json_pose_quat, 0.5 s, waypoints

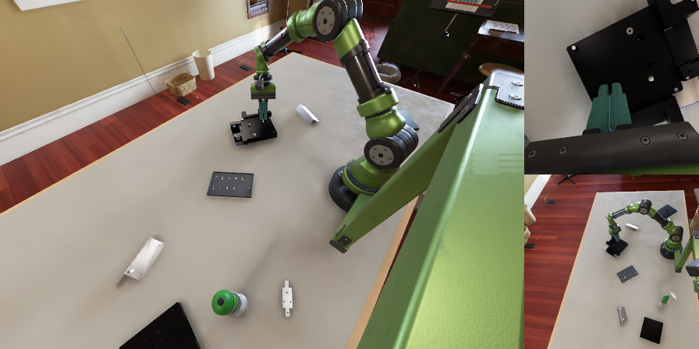R 446 -56 57, -22 24 -95, 74 68 0, 5. Camera 28 444 537, 38 -45 -81, -76 -65 0
{"arm": {"position": [0.446, -0.056, 0.057], "rotation": [0.149, -0.396, -0.903, -0.067], "gripper": 0.005}}

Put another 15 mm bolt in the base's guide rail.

{"arm": {"position": [0.444, -0.051, 0.058], "rotation": [0.055, -0.401, -0.914, -0.023], "gripper": 0.000}}
